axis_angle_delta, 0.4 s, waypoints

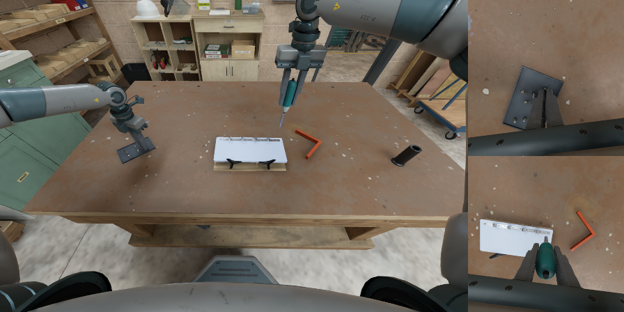R 650 -179 241, 0 -1 -100, 0 -100 1, 32. L 626 425 15, 0 0 -100, -34 -94 0, 5. Base. Camera 133 2 552, 64 1 -77, 2 -100 0

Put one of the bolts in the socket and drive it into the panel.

right position: -0.1 0.1 0.0; rotation: -0.77 0.63 -0.10 0.1; gripper: 0.0
left position: -0.1 0.1 -0.2; gripper: 0.0
base: 0.0 0.0 0.0
